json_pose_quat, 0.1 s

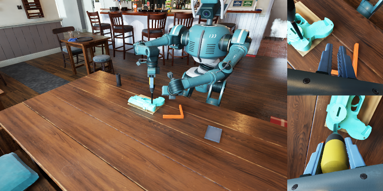R 492 -155 966, 0 -1 -100, -86 -50 0, 37. L 487 -30 932, -61 -47 -64, -57 82 -5, 12. Base. Camera 1279 373 1443, -69 -52 -51, -59 80 -3
{"right": {"position": [0.492, -0.155, 0.966], "rotation": [0.003, 0.867, -0.499, 0.001], "gripper": 0.037}, "left": {"position": [0.487, -0.030, 0.932], "rotation": [0.397, 0.260, -0.867, 0.151], "gripper": 0.012}, "base": [0.000, 0.000, 0.000]}

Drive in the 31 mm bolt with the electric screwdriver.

{"right": {"position": [0.493, -0.155, 0.959], "rotation": [0.002, 0.867, -0.499, 0.001], "gripper": 0.000}, "left": {"position": [0.488, -0.030, 0.932], "rotation": [0.398, 0.260, -0.867, 0.150]}}
